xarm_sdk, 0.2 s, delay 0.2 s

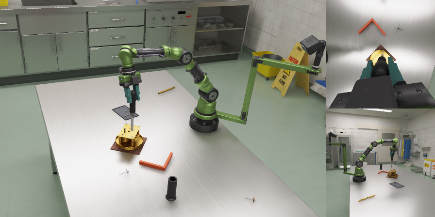R 408 -271 300, 13 26 -96, 89 -46 0, 36. Camera 1715 333 1079, -82 -28 -50, -36 93 7
arm.set_servo_cartesian([408.1, -270.9, 300.5, -179.9, -16.9, 62.6])
arm.set_gripper_position(329)

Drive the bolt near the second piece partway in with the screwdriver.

arm.set_servo_cartesian([419.9, -262.9, 284.1, -180.0, -16.9, 62.5])
arm.set_gripper_position(1)
